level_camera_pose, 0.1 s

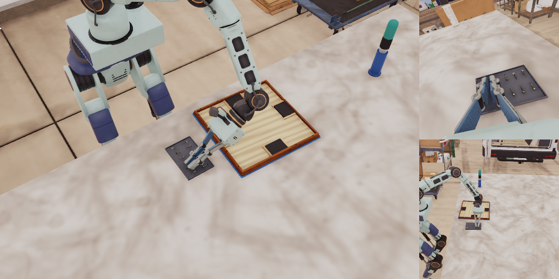R -66 1075 781, -70 57 -43, -52 0 85, 6. Base. Camera 1099, -1 78 63, 100 1 0
R483769445430557457448500585006 B500500500

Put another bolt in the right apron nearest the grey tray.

R483768445430557457448500585005
